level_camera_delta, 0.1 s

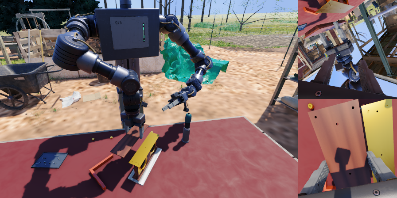R -84 508 566, 0 100 0, 89 0 -45, 73. L 89 422 667, -71 9 -70, 50 -64 -58, 44. Base. Camera 665, -1 48 88, 100 2 0

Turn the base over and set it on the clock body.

R502500499500500500490 L500500500 B500500500
